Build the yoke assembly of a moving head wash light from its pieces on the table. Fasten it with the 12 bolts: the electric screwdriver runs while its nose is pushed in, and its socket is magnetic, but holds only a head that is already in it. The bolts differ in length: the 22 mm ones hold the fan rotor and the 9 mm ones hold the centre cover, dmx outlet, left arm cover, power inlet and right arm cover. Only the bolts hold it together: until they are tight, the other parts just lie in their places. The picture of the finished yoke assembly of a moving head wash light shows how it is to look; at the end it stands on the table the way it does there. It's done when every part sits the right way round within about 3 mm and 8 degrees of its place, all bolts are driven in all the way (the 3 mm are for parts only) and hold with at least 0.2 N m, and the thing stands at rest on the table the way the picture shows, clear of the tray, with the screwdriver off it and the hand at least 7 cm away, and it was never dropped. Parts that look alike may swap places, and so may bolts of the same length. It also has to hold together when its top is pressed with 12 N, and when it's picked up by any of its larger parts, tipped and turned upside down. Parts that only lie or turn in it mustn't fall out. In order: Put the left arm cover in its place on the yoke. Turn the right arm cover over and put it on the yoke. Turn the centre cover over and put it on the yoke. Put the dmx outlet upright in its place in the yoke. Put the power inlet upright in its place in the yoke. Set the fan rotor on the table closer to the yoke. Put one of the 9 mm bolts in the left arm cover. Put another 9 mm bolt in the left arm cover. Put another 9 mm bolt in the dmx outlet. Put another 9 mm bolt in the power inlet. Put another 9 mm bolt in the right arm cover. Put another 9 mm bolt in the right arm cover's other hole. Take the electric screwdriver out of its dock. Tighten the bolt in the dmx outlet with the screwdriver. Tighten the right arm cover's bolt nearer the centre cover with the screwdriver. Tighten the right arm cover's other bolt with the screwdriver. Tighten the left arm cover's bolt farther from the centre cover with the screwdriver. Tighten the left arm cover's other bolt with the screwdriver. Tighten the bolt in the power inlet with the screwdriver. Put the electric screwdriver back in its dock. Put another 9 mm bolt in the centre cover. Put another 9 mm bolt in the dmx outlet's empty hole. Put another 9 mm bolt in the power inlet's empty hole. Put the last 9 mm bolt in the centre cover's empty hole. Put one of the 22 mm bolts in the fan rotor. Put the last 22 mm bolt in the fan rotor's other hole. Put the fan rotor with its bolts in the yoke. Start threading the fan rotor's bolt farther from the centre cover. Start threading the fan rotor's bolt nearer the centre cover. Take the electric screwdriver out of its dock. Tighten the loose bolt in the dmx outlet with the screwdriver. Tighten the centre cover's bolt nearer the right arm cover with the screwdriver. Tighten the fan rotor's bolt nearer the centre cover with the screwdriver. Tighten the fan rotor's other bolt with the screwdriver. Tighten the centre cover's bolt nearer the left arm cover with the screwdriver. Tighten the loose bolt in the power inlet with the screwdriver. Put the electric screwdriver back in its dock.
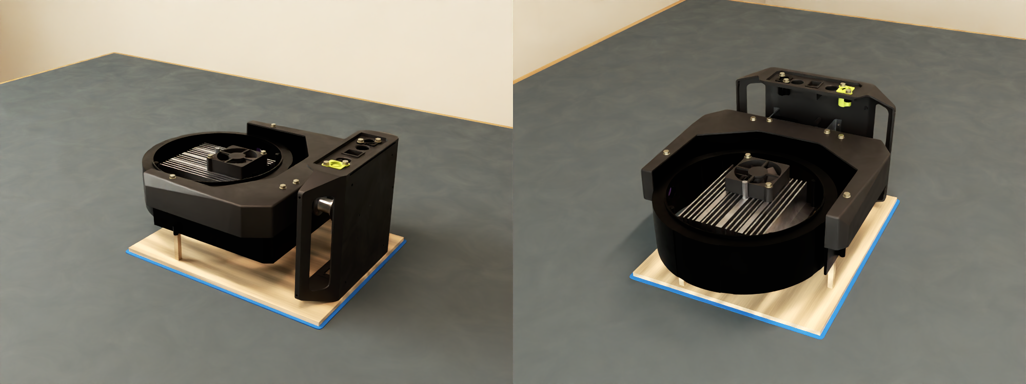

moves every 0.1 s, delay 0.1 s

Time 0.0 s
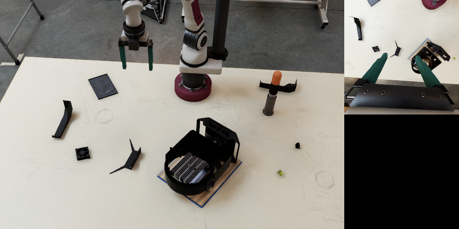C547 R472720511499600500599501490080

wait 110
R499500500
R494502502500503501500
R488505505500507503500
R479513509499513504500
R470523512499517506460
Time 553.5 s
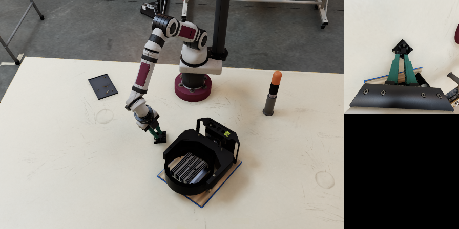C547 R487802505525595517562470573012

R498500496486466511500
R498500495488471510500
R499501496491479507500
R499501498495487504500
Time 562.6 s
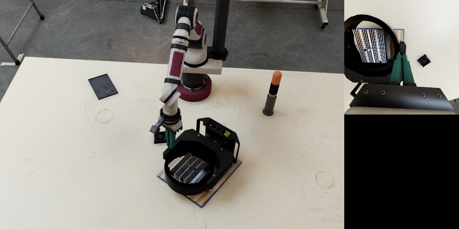C547 R498782476501600500429501570004

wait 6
R500500501
R501499501
R501498501
hold
hold
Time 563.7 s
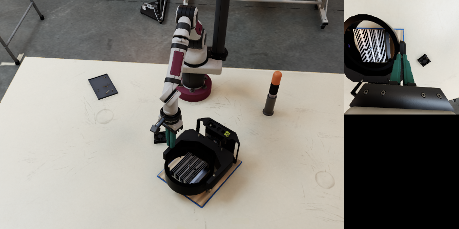C547 R498782476501600500429501570004

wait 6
R500501500
hold
R500502500
hold
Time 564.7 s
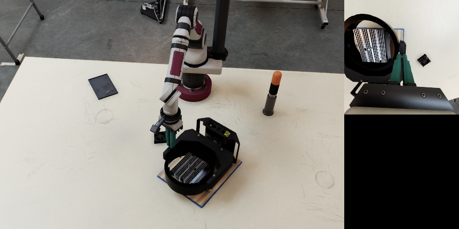C547 R498782476501600500429501570004

R500501500
R500501500
R500502500
hold
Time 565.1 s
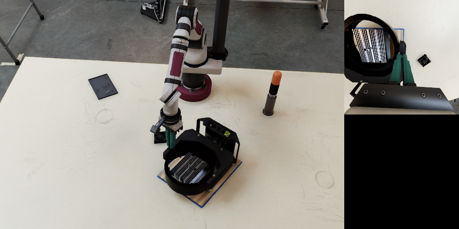C547 R498783476501600500429501570004

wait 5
R500500500500499500500
R500501499500495500500
R500501499500492500500
R500501500500493500500
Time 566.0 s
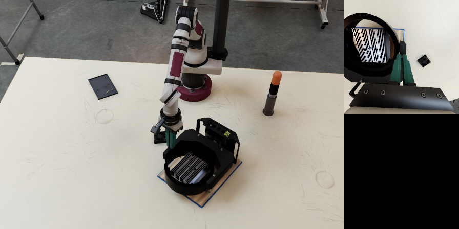C547 R498783476501600500427501568004

R500501500
hold
R500501499
hold
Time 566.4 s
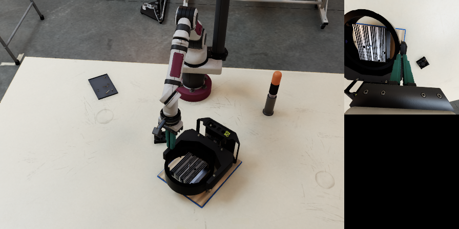C547 R498783476501600500422501563004

R501501500
R501501501
R500501501
R499501501
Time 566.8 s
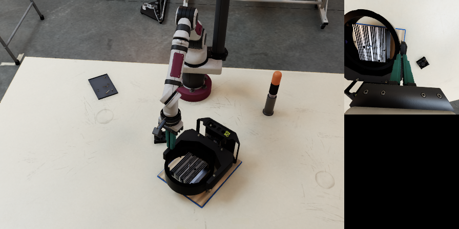C547 R498783476501600500422501563004

hold
hold
R500502500
R500502500500503501500
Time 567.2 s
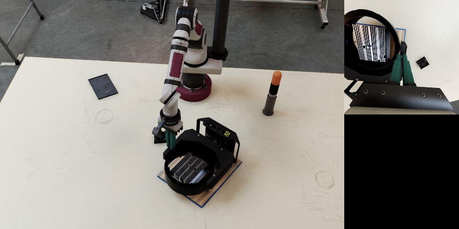C547 R498783476501600500422501563004

R500502500500508500500
R500502500500524500500
R500502500501543500500
R500502500500553500500
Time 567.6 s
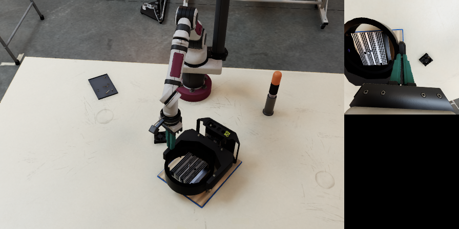C547 R498783476501600500441501580004

R500502500500555500500
R500502500500555500500
R500502500500556499500
R500502500500556499500
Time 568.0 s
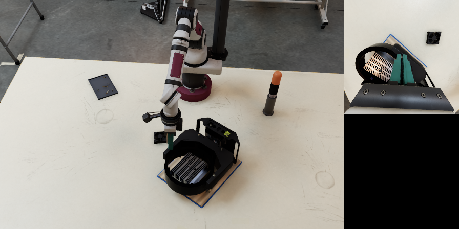C547 R499783476500600499516501599004

R500502500501556500500
R500502500501555500500
R500502500500555500500
R500502500499556499500
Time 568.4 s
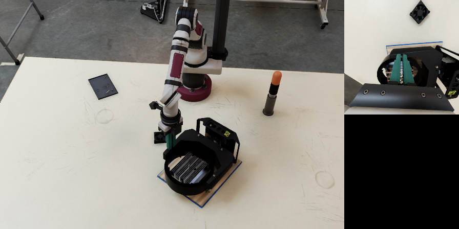C547 R500783476500600500583500556004

R500502500500556499500
R500502499500556500500
R500502499500556500500
R500502499500555500500
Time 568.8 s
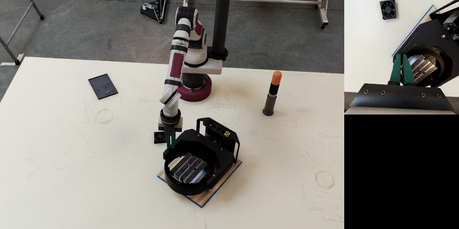C547 R500783475500600500599500488004

R500502499500555500500
R500502499499556500500
R499502500499556500500
R499502500500555500500
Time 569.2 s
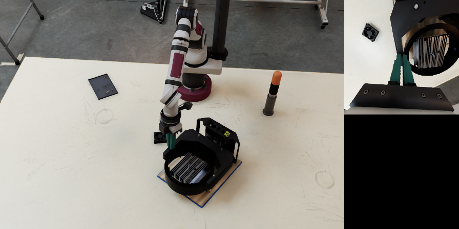C547 R500784474499600500560501420004

R499502500500555500500
R499502500500555500500
R499502500500556500500
R499502500500556500500
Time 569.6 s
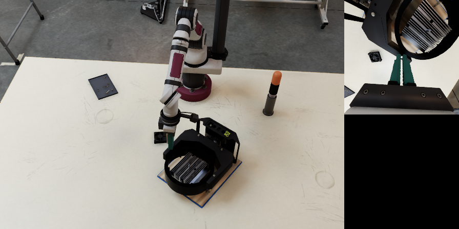C547 R499784474500600501484501401004

R499501500500556500500
R499501500500556500500
R500501500500553501500
R500501500500535501500
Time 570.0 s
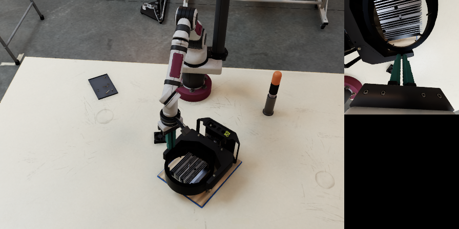C547 R498784474501600501412501453004

R500501500500514500500
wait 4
R500499500
hold
R500498500
R500498500500511500500
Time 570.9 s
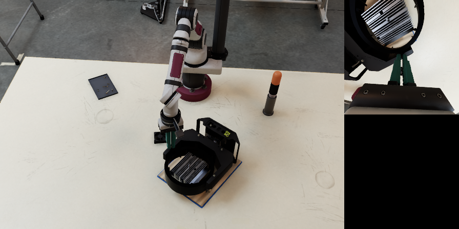C547 R498784474500600501404501473004

R500498500500530500500
R500498500500542500500
R500497500500543500500
R500497500500532500500
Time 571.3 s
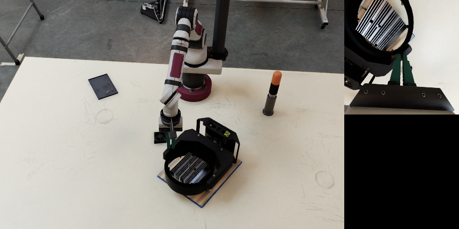C547 R498784475501600500400501509004

R500497500500515500500
R500497500500504500500
hold
hold
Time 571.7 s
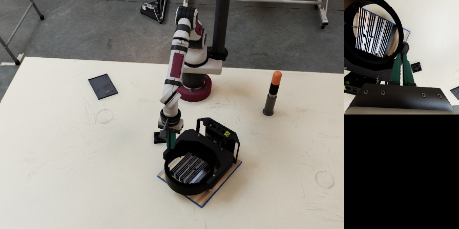C547 R498784475501600500407501538004

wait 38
R500498500500500500514
R500498500500500500505
hold
hold
R500497500
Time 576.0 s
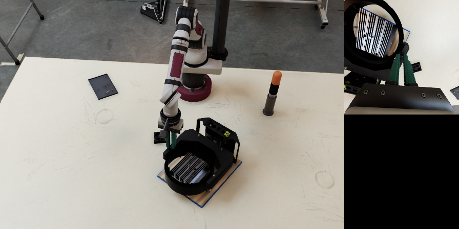C547 R498783475501600500407501537009

R500492500
R505486503501499500500
R517482509502496500500
R530481515504493500500
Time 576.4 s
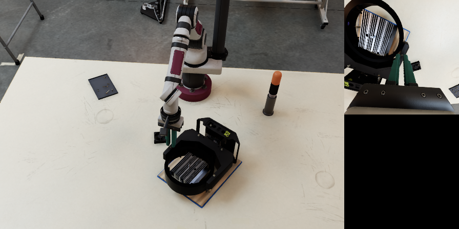C547 R498780475501600500407500537009

R539482518506490499500
R545484520507489499500
R548486521507488499500
R548488521507487499540
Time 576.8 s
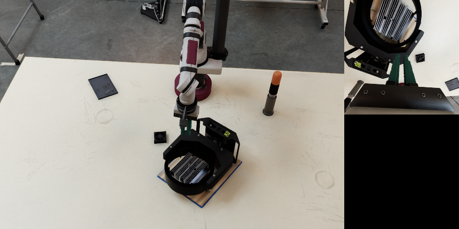C547 R514772482500600507403498524009

R549489521507487498540
R550491520507487498540
R550492519507487499537
R550493518506487499500
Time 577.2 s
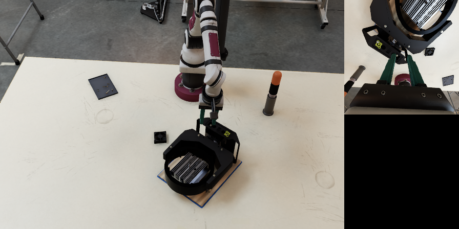C547 R534767491498599516400497505039

R550494518506487499500
R550495517506487499500
R551497518506488499500
R551498520505488499500
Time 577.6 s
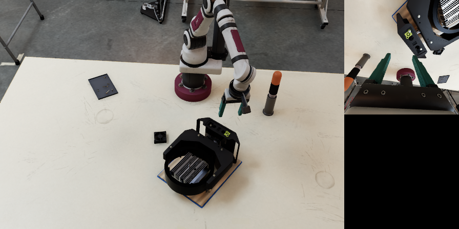C547 R552764497494597522401497488061

R550498521505487499500
R549499521505487499500
R549501523505487499500
R548502525505487499500
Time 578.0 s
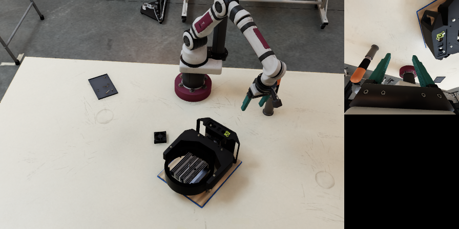C547 R576763506488595527405498467061

R546503527505487499500
R544503530505487500500
R542503533505486501500
R538502538505484501500
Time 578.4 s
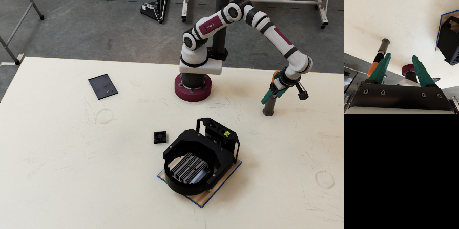C547 R593764515483594530412500452061

R532501542505483502500
R522501543504483503500
R508505539504485503500
R497509530503490503500
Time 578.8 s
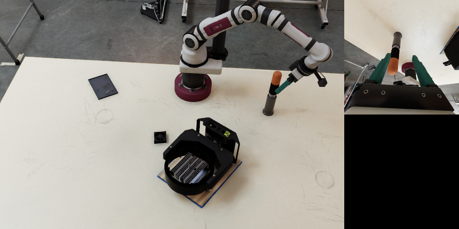C547 R609764534470591530428500430061

R494512518502495502500
R495512509
R497507503
hold
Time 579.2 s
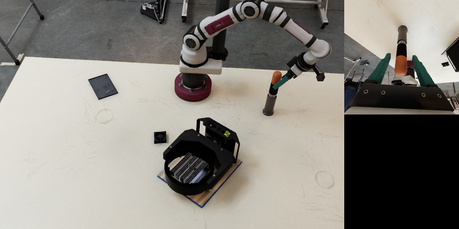C547 R607768542464589529436499423061

hold
hold
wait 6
R500501500
R498505501
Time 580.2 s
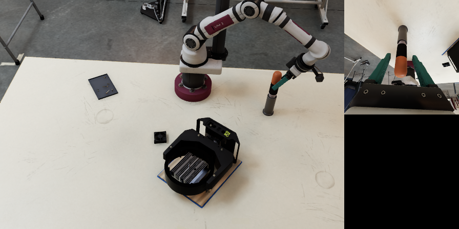C547 R607769543465589530436500424061

R496510503500500499500
R494514505
R493517506
R494517506
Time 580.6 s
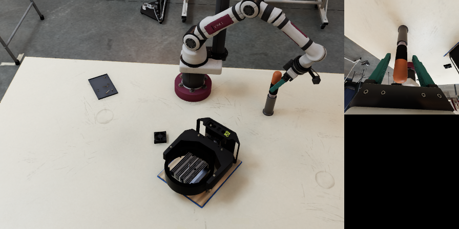C547 R605774544465589530436500424061

R495514505
R496510503
R497507502
hold
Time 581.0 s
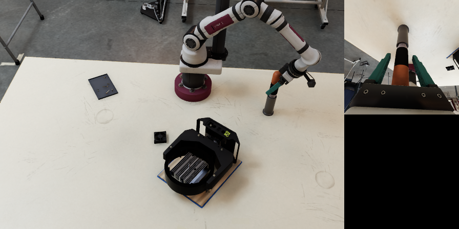C547 R603780546465589530436500424061

R499501500
R500501500501500500460
R500500500501500500460
R500500500500500500460
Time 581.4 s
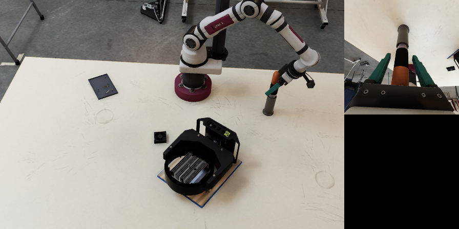C547 R603780546465589530436501424061

R500500500499500500460
R500500500500500500460
R500500500500500500490
R500500500500500500490
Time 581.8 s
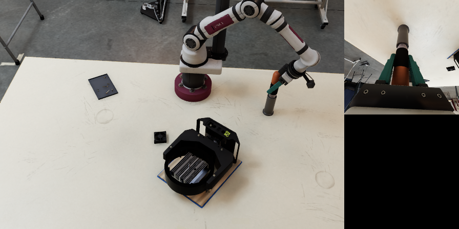C547 R603780546465589530436501424035

R500500500500500500490
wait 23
R500496500
R500489500
R500482500
R500478500
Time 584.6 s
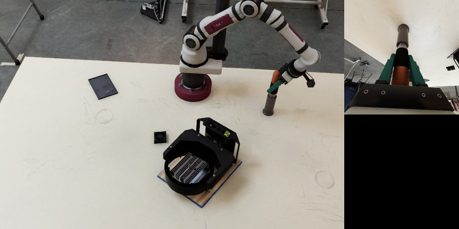C547 R602779546465589530436501424035

R500473500
R500466500
R500460499
R500458499
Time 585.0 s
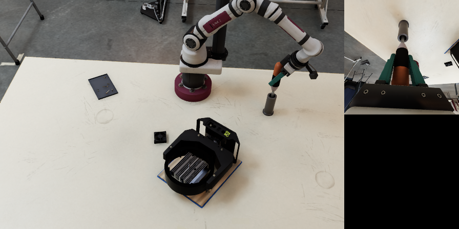C547 R602767546466589530435501424035

R494465495500494499500
R486476489500486498500
R478486482500479497500
R474493477500474497500
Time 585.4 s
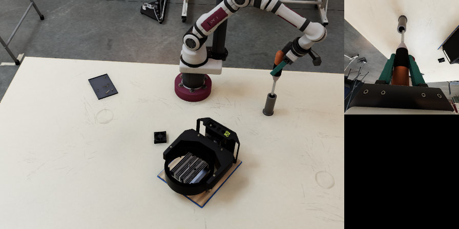C547 R600753544465590526443502418035

R471497473499471497500
R469498471499470497500
R468497470499470497500
R469496470499471498500
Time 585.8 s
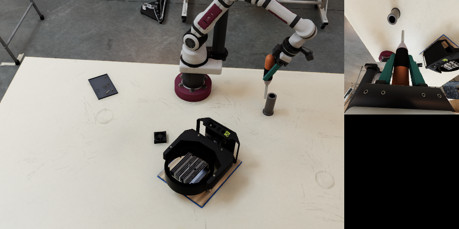C547 R590751535463592514474504404035

R469495471498471499500
R469495471498471499500
R470494472499470499500
R470493473499470499500
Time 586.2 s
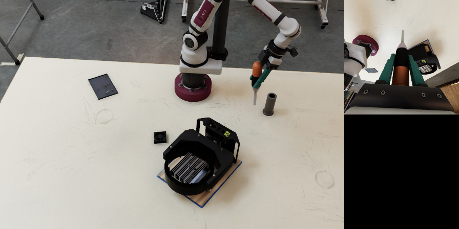C547 R576749521465593495521502402035

R470492474498471500500
R470492476498471500500
R471491477499471500500
R471490478498471500500
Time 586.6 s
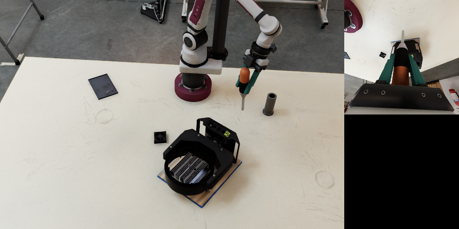C547 R564747510472594480560501420035

R471490478497471501500
R471490479497471501500
R471490479496471501500
R472489479494471502500
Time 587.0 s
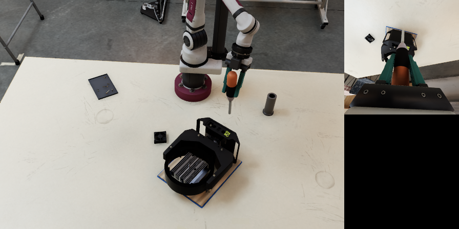C547 R552743502484593468588499452035

R473491480493472503500
R475494481493475503500
R481500485494482503500
R490506492496491502500
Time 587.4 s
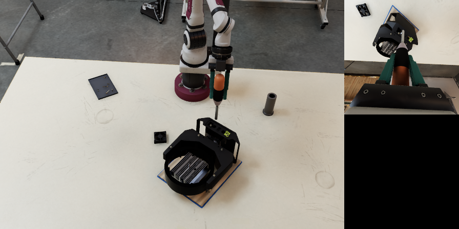C547 R540740494498590457600498491034

R497507497
hold
R500500500
hold
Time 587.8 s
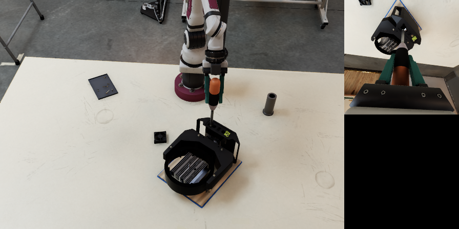C547 R538743492500589454600500499035

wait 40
R499501500
R499504500
R500506500
R500506500
